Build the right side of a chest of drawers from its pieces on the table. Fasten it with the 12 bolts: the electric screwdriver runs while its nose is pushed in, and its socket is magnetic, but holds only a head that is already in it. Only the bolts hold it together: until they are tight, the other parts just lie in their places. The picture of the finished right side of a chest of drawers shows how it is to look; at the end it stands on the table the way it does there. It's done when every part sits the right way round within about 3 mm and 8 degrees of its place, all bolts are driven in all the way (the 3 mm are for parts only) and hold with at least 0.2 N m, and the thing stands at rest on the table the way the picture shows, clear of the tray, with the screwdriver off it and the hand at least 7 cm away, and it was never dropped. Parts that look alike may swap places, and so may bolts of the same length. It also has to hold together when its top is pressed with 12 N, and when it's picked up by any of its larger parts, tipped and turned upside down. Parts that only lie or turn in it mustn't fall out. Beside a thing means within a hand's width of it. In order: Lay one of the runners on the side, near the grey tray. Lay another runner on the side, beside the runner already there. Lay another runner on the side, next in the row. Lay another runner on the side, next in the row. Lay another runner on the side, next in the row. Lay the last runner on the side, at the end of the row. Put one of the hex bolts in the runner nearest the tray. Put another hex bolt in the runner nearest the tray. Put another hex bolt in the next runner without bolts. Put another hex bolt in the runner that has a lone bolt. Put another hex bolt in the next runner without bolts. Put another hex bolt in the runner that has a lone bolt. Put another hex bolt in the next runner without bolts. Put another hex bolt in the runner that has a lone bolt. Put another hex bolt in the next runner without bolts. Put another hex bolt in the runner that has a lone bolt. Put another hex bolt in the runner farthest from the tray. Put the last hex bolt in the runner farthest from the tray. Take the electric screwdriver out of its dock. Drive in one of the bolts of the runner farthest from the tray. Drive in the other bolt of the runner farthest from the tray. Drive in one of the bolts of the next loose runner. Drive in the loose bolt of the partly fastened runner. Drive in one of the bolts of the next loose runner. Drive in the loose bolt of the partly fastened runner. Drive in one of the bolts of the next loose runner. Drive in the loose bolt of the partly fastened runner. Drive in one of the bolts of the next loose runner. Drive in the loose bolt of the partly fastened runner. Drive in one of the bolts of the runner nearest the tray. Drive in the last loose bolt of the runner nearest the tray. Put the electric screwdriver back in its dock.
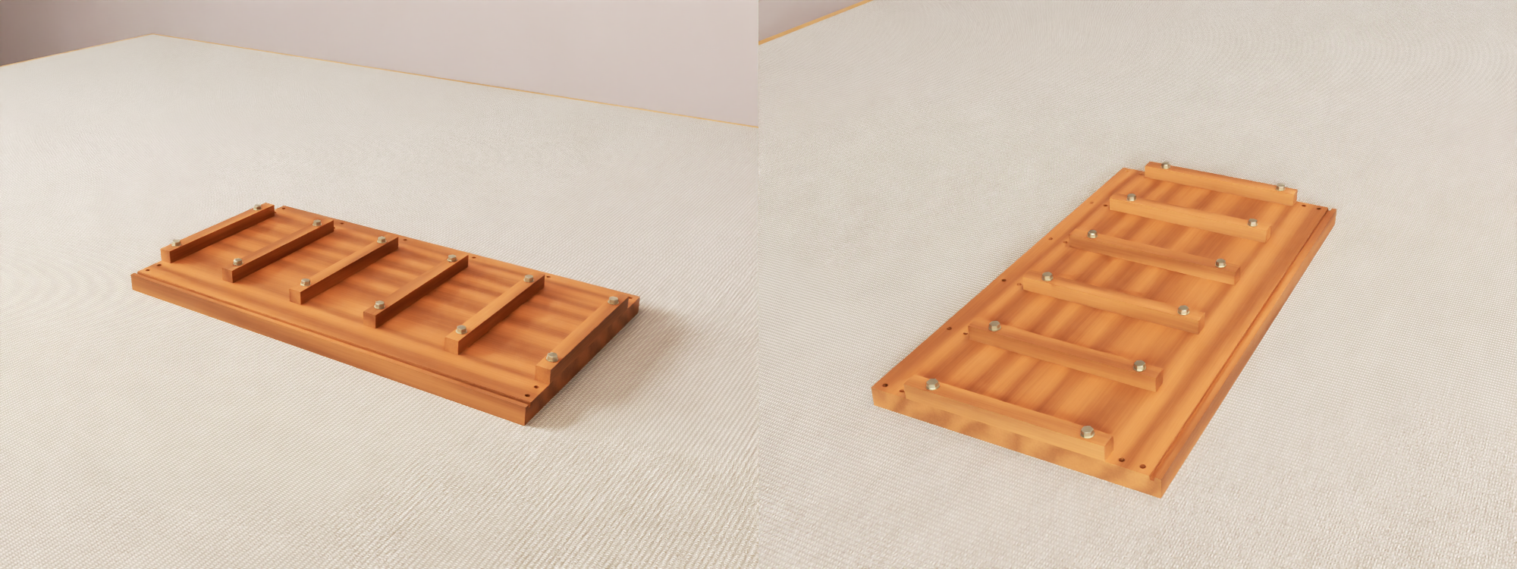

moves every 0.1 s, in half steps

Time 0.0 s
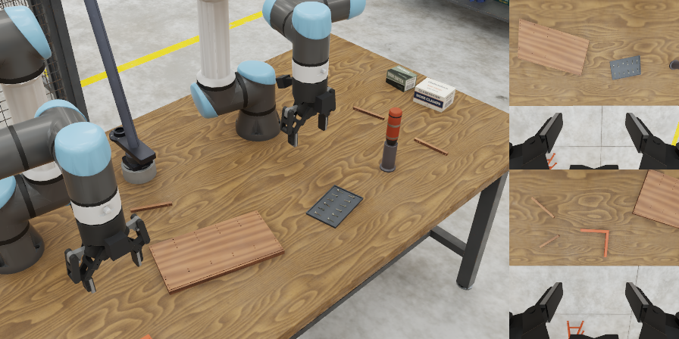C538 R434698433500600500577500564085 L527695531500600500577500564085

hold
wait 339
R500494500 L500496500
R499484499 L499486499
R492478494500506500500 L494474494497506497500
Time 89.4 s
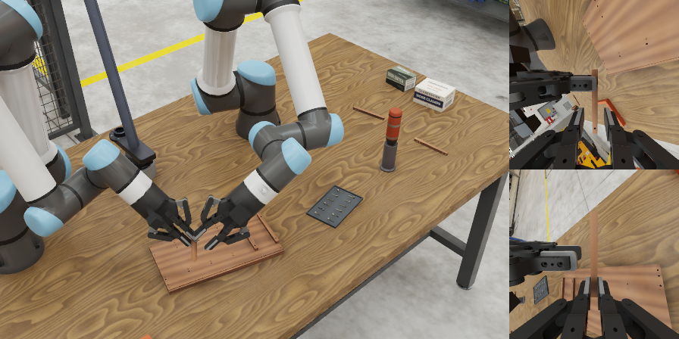C538 R458749505566572477425559469009 L466742498426559469566571477029

hold
hold
hold
R501500501
hold
R500500500
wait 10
L500500500500500500495
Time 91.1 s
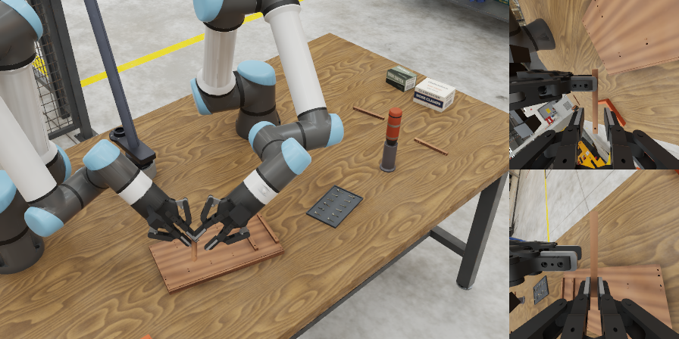C538 R458749505566572477425559469009 L466742498426559469566571477029

L496504499
L490508496501500501494
L487510493
L487510493
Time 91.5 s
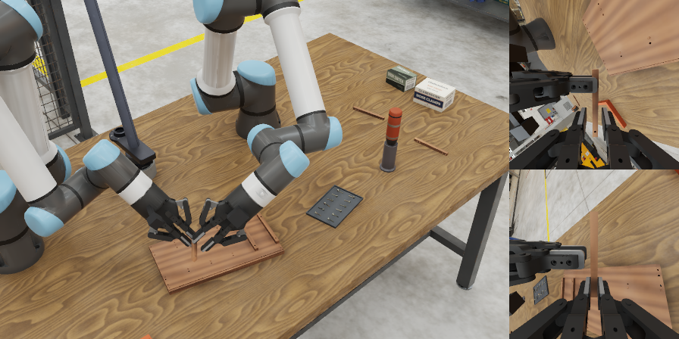C538 R458749505566572477425559469009 L465744497425559469566572478022

L487510496
L489508497
hold
hold
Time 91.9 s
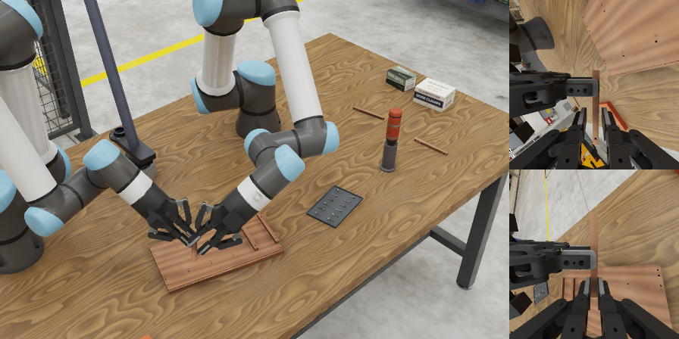C538 R458749505566572477425559469009 L462745496425559469566572478022

L500500500500500500478
hold
hold
hold
hold
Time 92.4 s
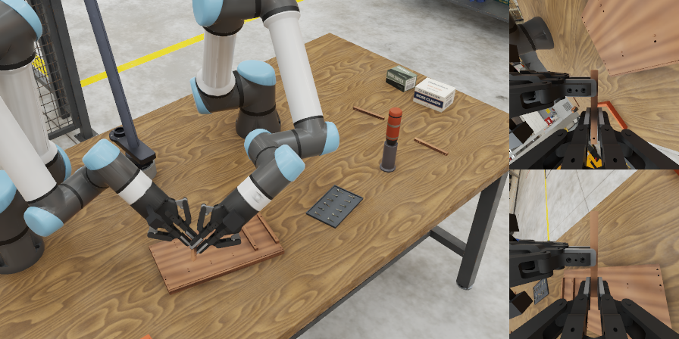C538 R458749505566572477425559469009 L462745496426559469566572477009

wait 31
R501502499500500500517
hold
hold
hold
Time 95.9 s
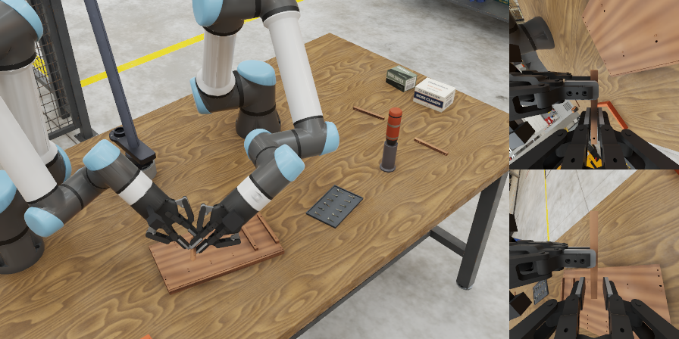C538 R458749505566572477425559469026 L462745496425559469566572478009

R499498501
R490490501
R482480501
R466466500500502500500
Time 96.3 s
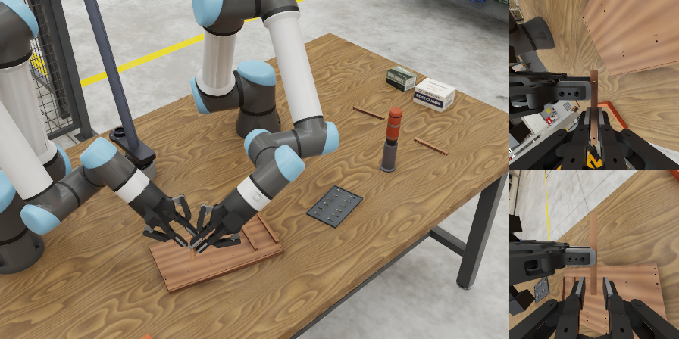C538 R456747505566572477425559469026 L462745496425559469566572478009

R451456498503508500500
R435448483510524499500 L508496503
R424448463517542497500 L518492510501498496500
R420454447518550496500 L528492520509492489500
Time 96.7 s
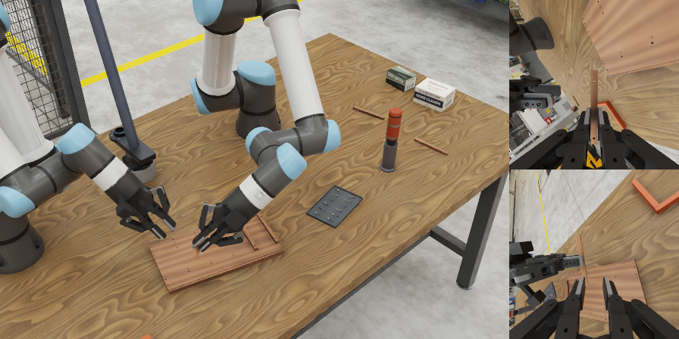C538 R443737501563572471423562486026 L464745497426560469567571478009

R420464439518552496500 L532494530514488480500
R423476433521554496500 L531506543521484470500
R425480430521554496500 L527520552528480463500
R425484425520552497500 L522530557531476461500
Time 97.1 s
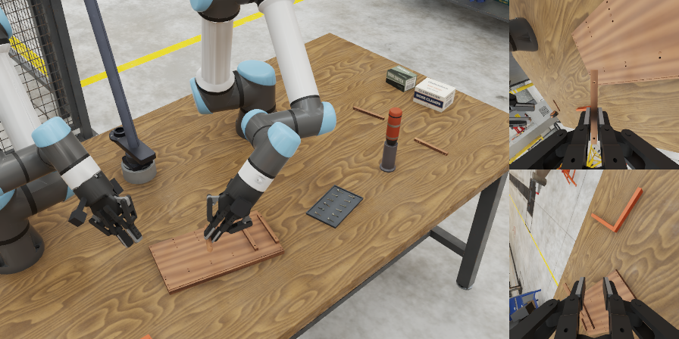C538 R426731487553575460428565526026 L471746506443577471581559497009

R427488420518550499504 L518538558531476458500
R425494419517548497500 L515544558531476458500
R428496422518548496500 L512548555531476458500
R430498423518548496500 L508552551531476458500
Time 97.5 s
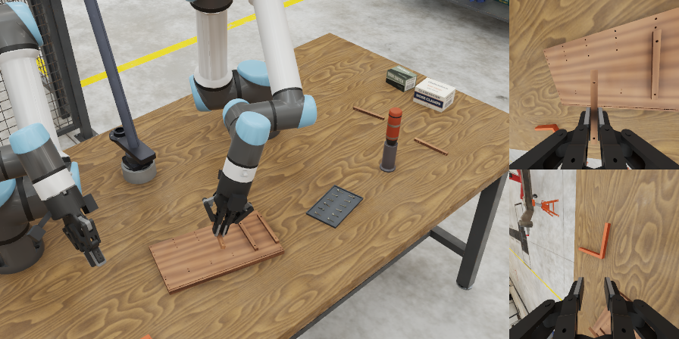C538 R410729470540579454446561558030 L475755518473595483592531524009

R428498425517546497500 L507556544530478459500
R428502422517546497500 L508558534523482466500
R428504419517546497500 L507554524516486476500
R427508415516546496503 L504546516511492486500
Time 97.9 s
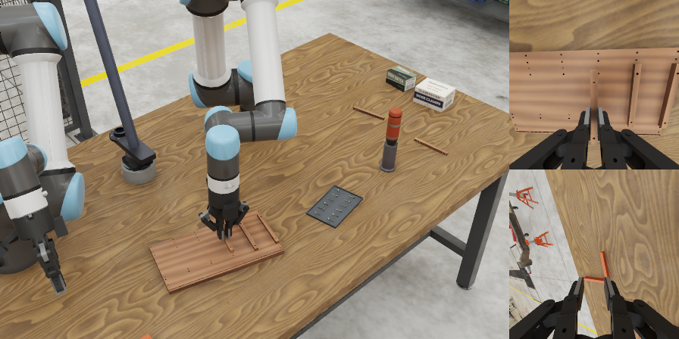C538 R396730456528584454468554578030 L476766525496600497592505539009

R430510418516546496500 L501530507
R427510420517546494495 L500514503
R424510423516546496500 L501504501
R427516426517544497500
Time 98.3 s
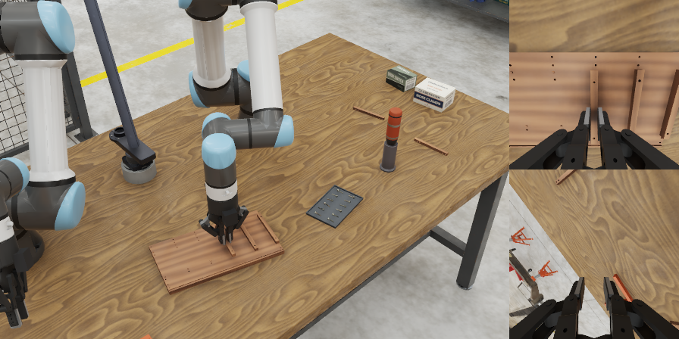C538 R378732436515590458504542591029 L477771527500600500591500541009

R432520426517544497500 L500500500
R434524425517546497500
R437526425516546496500
R438528423516546496500
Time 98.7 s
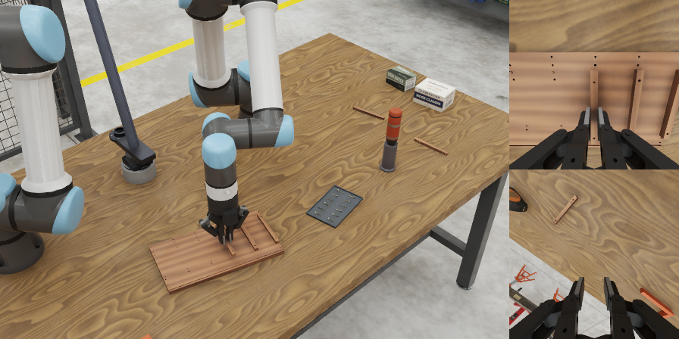C538 R364737420506594468536528589029 L477771527500600500591500541009

R438530423517548497504
R440534428517546497500
R437540428517548494500
R435544432517548494497
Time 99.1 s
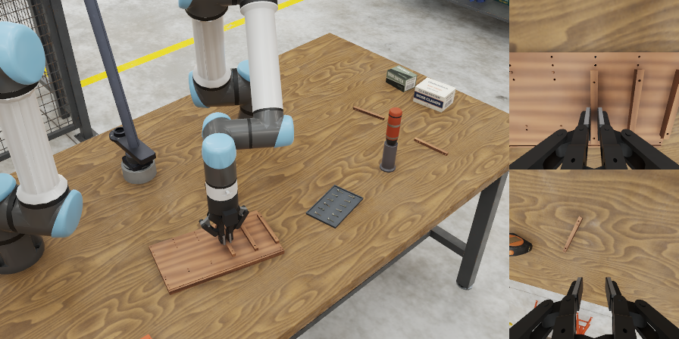C538 R350744403500598481567515573033 L477771527500600500591500541009

R437550433518548496500
R441558437518550496500
R448564442517550494500
R461564457513538496500
